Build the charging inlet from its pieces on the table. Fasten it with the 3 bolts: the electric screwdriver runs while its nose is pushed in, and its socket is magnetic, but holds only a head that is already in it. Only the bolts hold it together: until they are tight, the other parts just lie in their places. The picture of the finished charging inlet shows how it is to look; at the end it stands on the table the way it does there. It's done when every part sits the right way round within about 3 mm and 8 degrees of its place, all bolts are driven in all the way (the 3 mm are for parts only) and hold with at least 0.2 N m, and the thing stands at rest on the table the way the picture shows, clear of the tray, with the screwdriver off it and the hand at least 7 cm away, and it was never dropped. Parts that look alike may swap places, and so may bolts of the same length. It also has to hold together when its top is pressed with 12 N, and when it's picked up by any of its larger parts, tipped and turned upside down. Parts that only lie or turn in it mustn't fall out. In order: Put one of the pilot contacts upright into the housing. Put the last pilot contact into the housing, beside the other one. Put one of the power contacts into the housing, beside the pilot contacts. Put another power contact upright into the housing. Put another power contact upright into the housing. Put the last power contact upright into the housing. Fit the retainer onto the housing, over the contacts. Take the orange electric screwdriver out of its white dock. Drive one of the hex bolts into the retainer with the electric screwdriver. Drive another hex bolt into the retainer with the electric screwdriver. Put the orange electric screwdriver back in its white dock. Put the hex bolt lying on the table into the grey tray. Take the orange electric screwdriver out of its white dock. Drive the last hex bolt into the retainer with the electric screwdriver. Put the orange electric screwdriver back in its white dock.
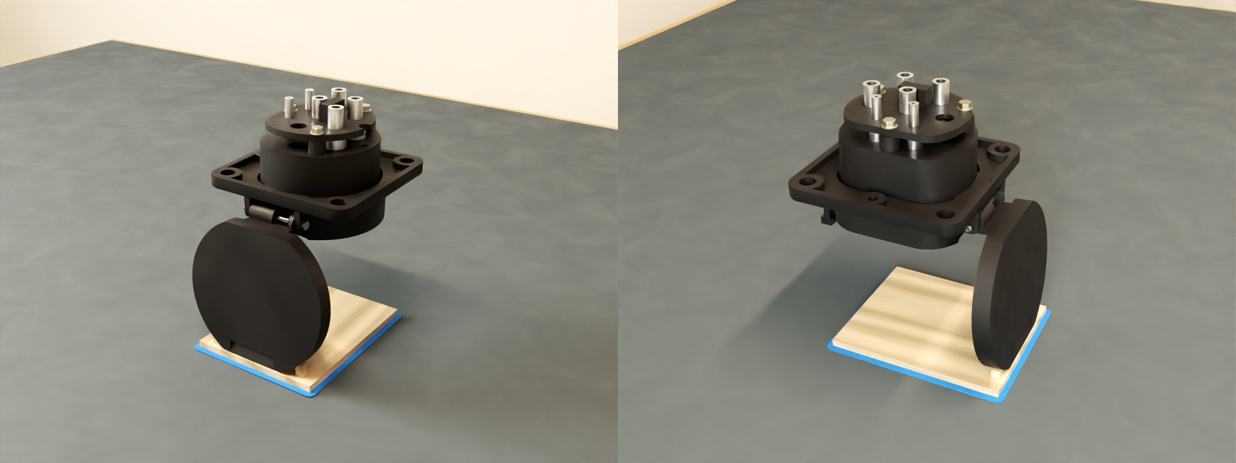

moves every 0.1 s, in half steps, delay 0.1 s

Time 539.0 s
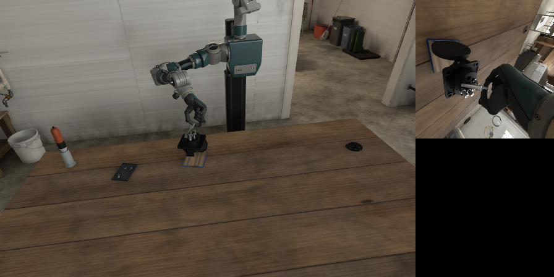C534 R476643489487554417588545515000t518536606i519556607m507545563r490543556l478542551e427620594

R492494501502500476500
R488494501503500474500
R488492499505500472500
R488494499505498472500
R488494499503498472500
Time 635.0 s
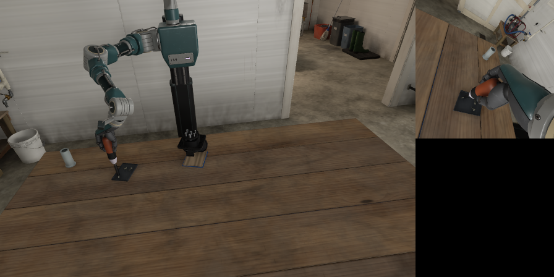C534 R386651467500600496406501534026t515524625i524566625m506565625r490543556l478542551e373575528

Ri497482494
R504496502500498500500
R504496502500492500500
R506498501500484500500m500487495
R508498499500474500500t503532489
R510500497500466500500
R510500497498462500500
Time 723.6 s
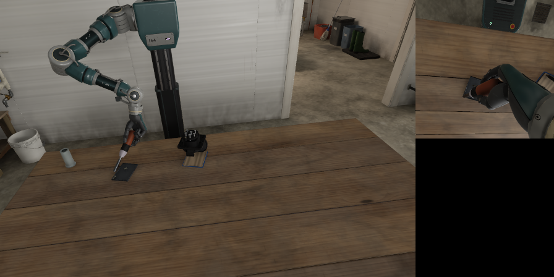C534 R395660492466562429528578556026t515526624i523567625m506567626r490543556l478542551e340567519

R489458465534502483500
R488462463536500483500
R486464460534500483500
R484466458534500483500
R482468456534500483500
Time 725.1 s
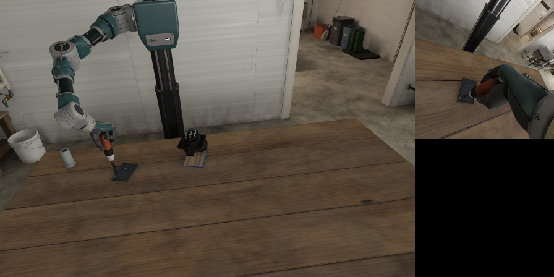C534 R385645465500600500544500590026t515526625i522567625m506567626r490543556l478542551e352566511

hold
hold
hold
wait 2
Rt502531489
hold
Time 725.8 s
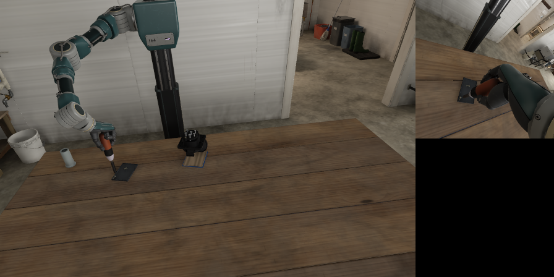C534 R385645465500600499544501590026t515526624i522567625m506567626r490543556l478542551e352566511

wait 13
Rt503531489
hold
R503496506498500502500m500485493
R507498513492500503500
R510500525485500509500e467482513
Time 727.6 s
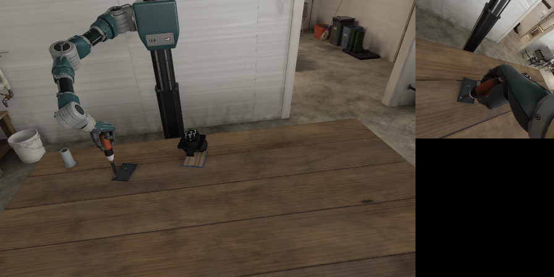C534 R385645465499600498544502590026t514526624i522567625m507567625r490543556l478542551e351565512

R514502538477500512500
R519506548471500513500m499485494
R521510552468500515500t504531489
R523514555468500517500
R523516553466500517500e476484516
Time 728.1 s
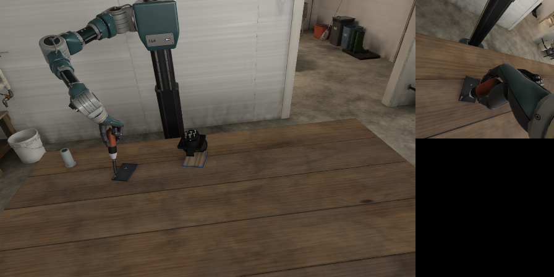C534 R389648475487596474542529586026t515526625i523567625m507567625r490543556l478542551e338560518

R523520551466500515500
R523524551468500515500
R521526548468500515500
R522528546466500515500i499484495
R520532544466500517500
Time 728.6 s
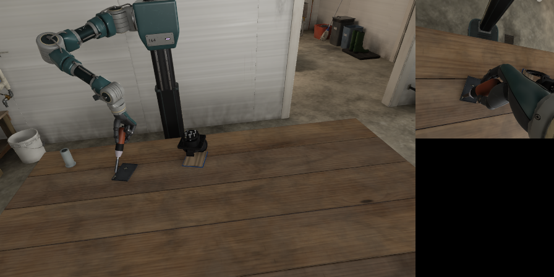C534 R394654486474581447535559573026t515526625i523567625m507567625r490543556l478542551e337560519

R518536542466498517500
R516538538466498517500
R515540536466500515500e537548490
R513542533466500515500
R513544531466500517500
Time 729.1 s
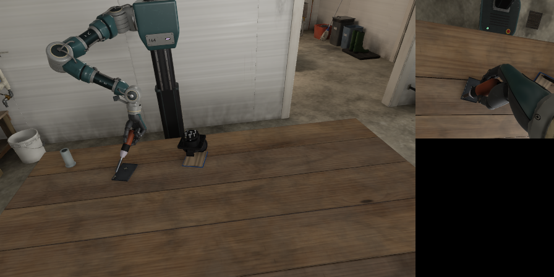C534 R397664495465557426524582551026t515526625i524567625m507567625r490543556l478542551e346572516

R509546527468500515500
R508544523471500513500
R506538517477500510500
R505530511487498507500
R500520502494498503500
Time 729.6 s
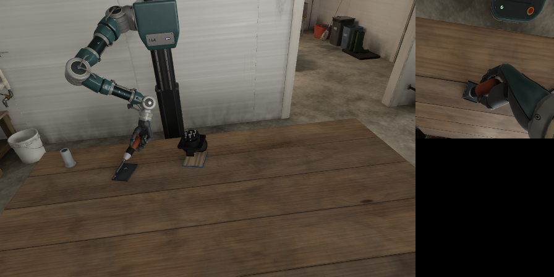C534 R399675500459532414514595529026t515526625i524567625m507567625r490543556l478542551e357587518

R496514498
R496508496
R496504498
R494500497t504530489
R494498497
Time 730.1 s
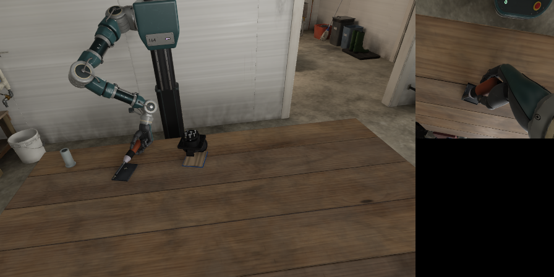C534 R398678499460531414513595528026t515526624i524567625m507567626r490543556l478542551e357588518

hold
Ri497483494
hold
hold
R500498502
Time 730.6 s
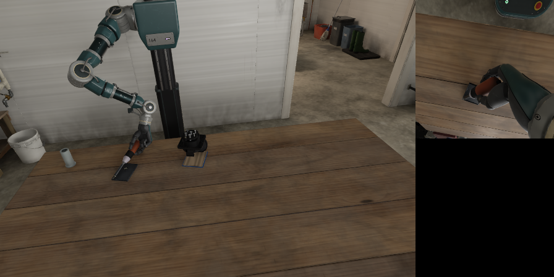C534 R397678499460531414513595528026t516526624i523567625m507567626r490543556l478542551e356587518

R500498500
R500498496
R501498494
R501498494
R501498494
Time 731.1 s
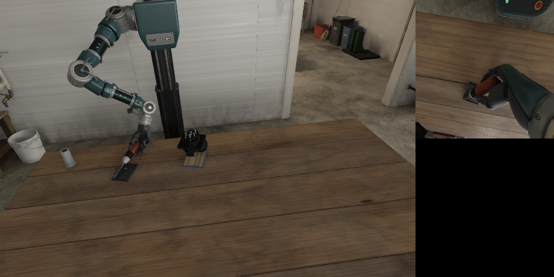C534 R397678498460531414513595528026t516526624i523568625m507567625r490543556l478542551e356587518

R502498502
hold
hold
hold
hold
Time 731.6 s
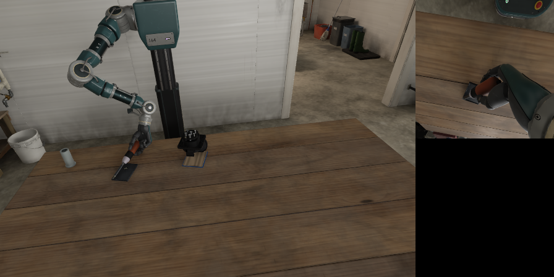C534 R397678498460531414513595528026t516526624i523568625m507567625r490543556l478542551e356587518

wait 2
R500498502
R500498500
R498498498
R497498494
R495500489
R495500487
R495498489
hold
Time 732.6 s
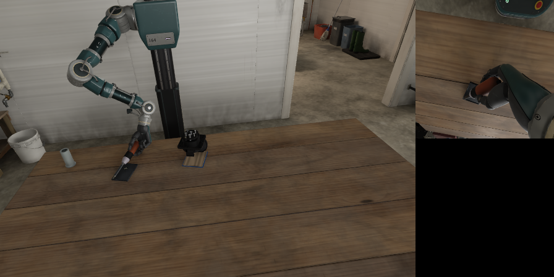C534 R396678497460531414513595528026t516527624i523568625m507567625r490543556l478542551e356586518

hold
R499500494
R499500494
R500498496
R502496502
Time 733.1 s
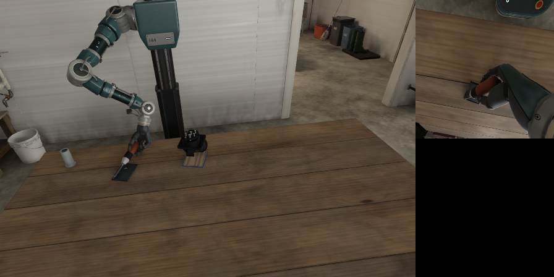C534 R396678496460531414513595528026t515527624i523568625m507567625r490543556l478542551e356586518

R503496506
R505492513
R508486517
R509476515504500498500
R505464509508502497500
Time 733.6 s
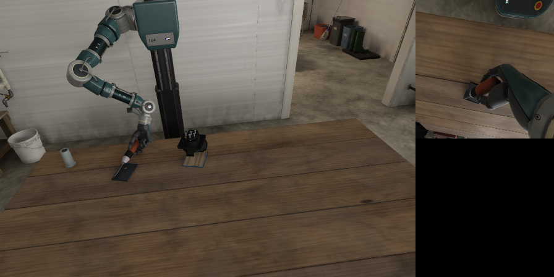C534 R397676499460531414513595528026t516526624i523568625m507567625r490543556l478542551e355586518

R500454496515502493500t502530489
R495450485525500488500
R494448477532500485500
R493448473534500483500
R493450471534500483500
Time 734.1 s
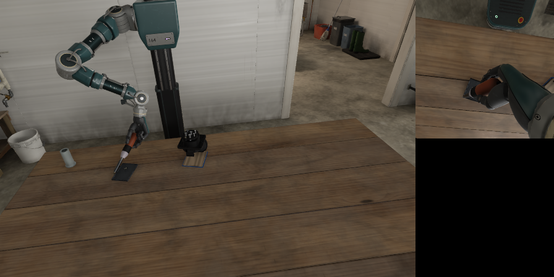C534 R396665496463552423522585547026t516526624i523568625m507567625r490543556l478542551e344571518

R491450467536500483500
R490452463536500483500e471438505
R486456462534500483500
R484460460534500483500
R484464458534500483500
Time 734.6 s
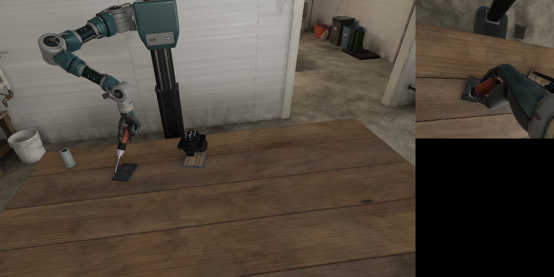C534 R393654487474579444534562571026t516526624i523568625m507567625r490543556l478542551e337557519

R482468454534500483500m498485494
R482470454536500483500
R482474454536500483500
R484478454536500483500
R483482452534500483500
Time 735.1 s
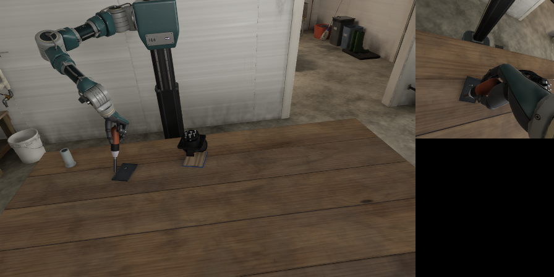C534 R389647476488596473541529586026t516526624i523568625m506566625r490543556l478542551e340558517

R483484450534500483500t502530489
R486488456529500487500
R491492467523500490500
R494494483513500495500
R496496496504500498500
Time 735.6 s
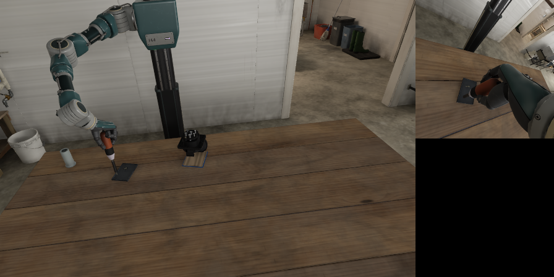C534 R386645465501600500543499590026t516526624i523568625m506566625r490543556l478542551e353564510

Rt501530489
hold
hold
hold
Rt503530489
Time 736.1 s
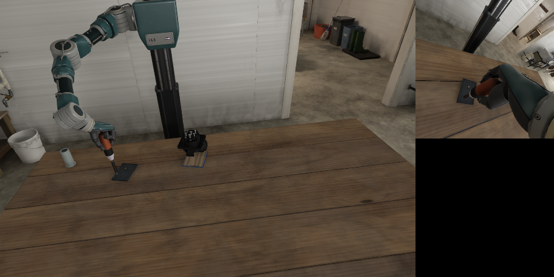C534 R385645465501600501543499590026t514526624i523567625m506566625r490543556l478542551e354564510

hold
hold
hold
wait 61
R504492502
R506486503
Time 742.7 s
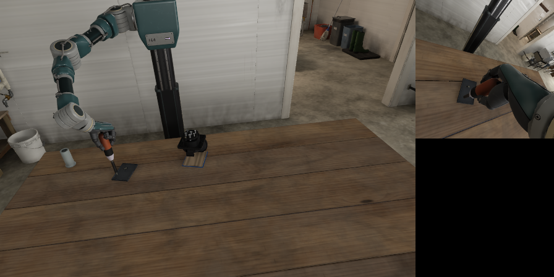C534 R385645465501600501543499590026t515526624i523567625m506566625r490543556l478542551e354564510

R513474507498502498500
R521466512
R528458517497504494500e475474508
R534452523493508487500
R531448529492508483500
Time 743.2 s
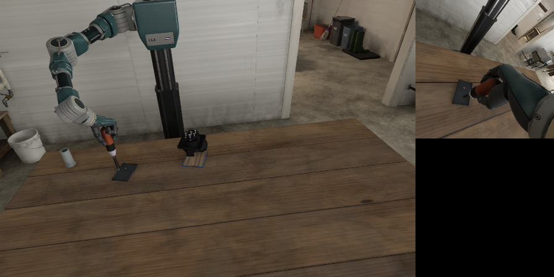C534 R390638467504600499545499589026t515526624i523567625m505566625r490543556l478542551e347559512

R527448531490508481500
R525452533490508481500
R527456535488508479500
R533456535488508481500
R539454536490508483500e465484529
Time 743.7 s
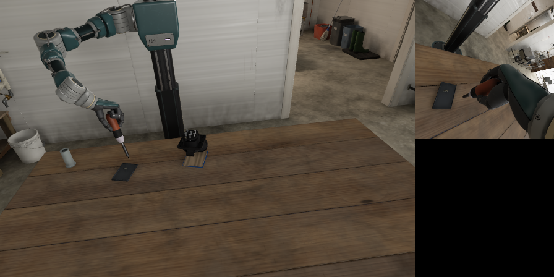C534 R397626475521597488552500586026t515526624i523567625m505566625r490543556l478542551e333555522

R549452531493510487500
R560450528495510491500
R570446525497510494500
R576444526498510498500i498482494
R580442524500510500500e520476480
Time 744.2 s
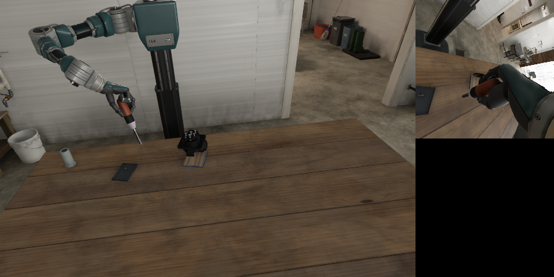C534 R412613481528594480559500581026t515526624i523567625m505566625r490543556l478542551e331551523

R580442522500510500500
R580442520500510500500
R580444520502512500500e533474473
R583442518504510502500
R583442514504510504500
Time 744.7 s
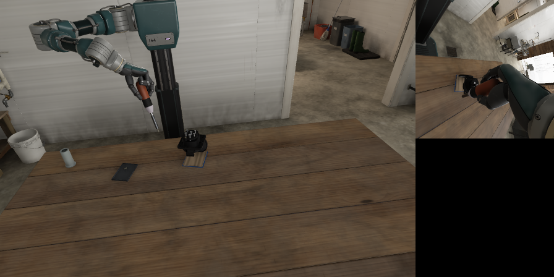C534 R433598486525595479567499574026t515526624i523567625m505566625r490543556l478542551e340543516

R586442508507510507500e566462460
R586440503511510511500
R587442499513508513500
R585444494515508514500e596462465
R583448494515508514500
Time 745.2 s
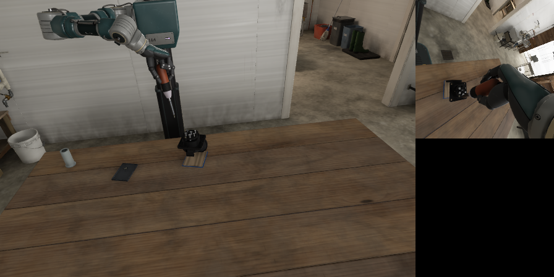C534 R455584487514598486573500569026t515526624i523567625m505566625r490543556l478542551e362533505

R581450494515508514500
R573456493515508514500
R563462492513508511500e585478492
R549470495509506507500
R534478499506504505500
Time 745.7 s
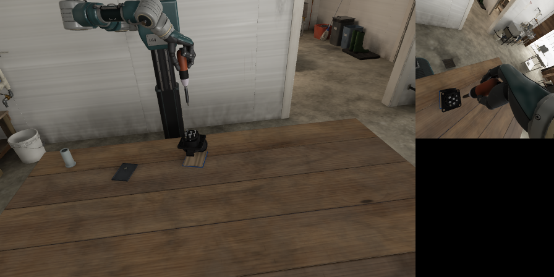C534 R474573485501600499577499563026t515526624i523567625m505566625r490543556l478542551e385527502

R518488502
R508494503
hold
hold
hold
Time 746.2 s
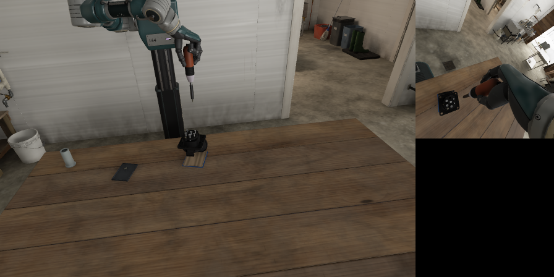C534 R477571485500600501578499562026t515526624i523567625m505566625r490543556l478542551e388526502

R502498502
R502506502
R502518502
R502532504e506536501
R500546504e506554503
R500556504e506564503
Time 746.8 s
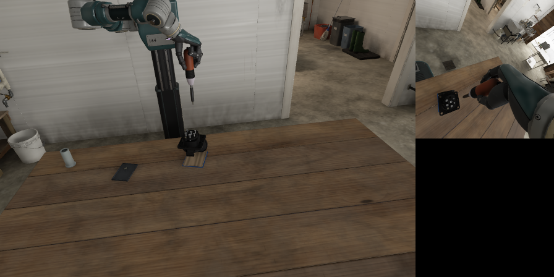C534 R477577485500600501578499563026t515526624i523567625m505566625r490543556l478542551e387533502

R502558502e508566505
R502562504e508570505
R502564504m501486494e507570507
R502562504e507566509
R502556502e509562509
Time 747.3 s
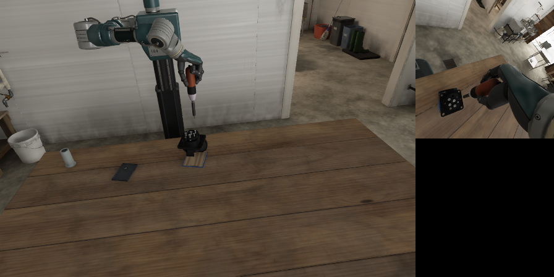C534 R477594485500600501578500563026t515526624i523567625m507566625r490543556l478542551e387550501

R502544502500500500500e509552511
R500532502e509538511
R500518504e509524511
R502506504e509512511
hold
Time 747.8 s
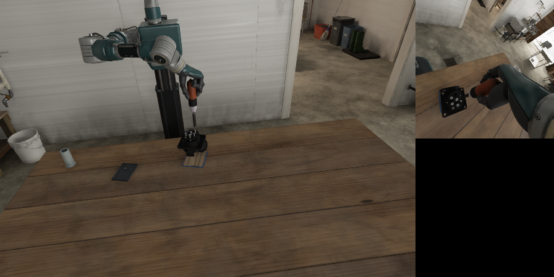C534 R477604485500600501578499563026t515526624i523567625m507567625r490543556l478542551e387559501

hold
hold
hold
hold
hold
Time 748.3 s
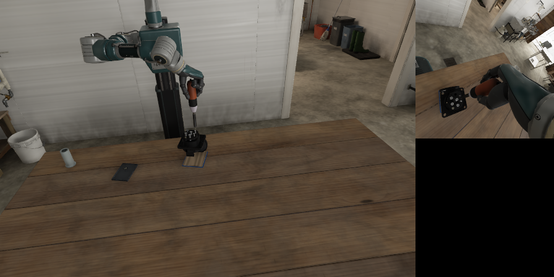C534 R477604485500600501578499563026t515526624i523567625m507567625r490543556l478542551e388559502

hold
hold
hold
Rt504530489
hold
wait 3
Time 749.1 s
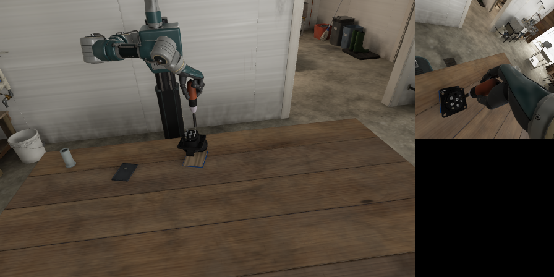C534 R477604485500600501578499563026t516526624i523567625m507566625r490543556l478542551e388559502

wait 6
R502502502
R504506502
R504512502498500502500
R504514502
R504516502
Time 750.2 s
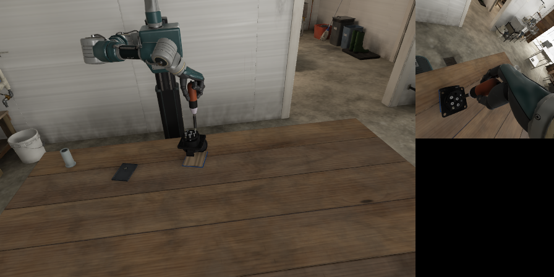C534 R478606485499600500578500563026t516526624i523567625m507566625r490543556l478542551e388560501

R504514502
R502510502
R500504502
hold
hold
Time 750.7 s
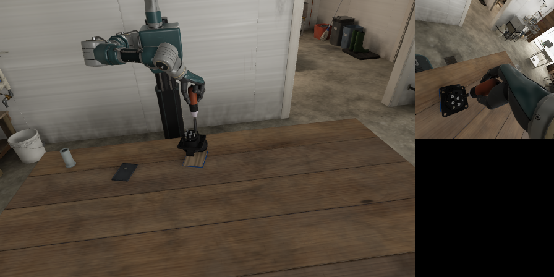C534 R477609484499600500578500563026t516526624i523567625m507566625r490543556l478542551e388561501

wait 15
R504498504
R506502503m498486494
R506504503
R504504502
R502504504
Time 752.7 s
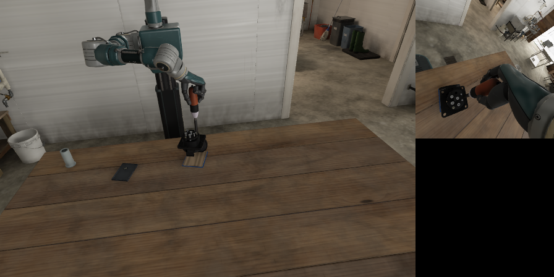C534 R478610484499600500578500563026t516526624i523567625m506566625r490543556l478542551e389562501

R502504504
R502498502
hold
hold
R502498504
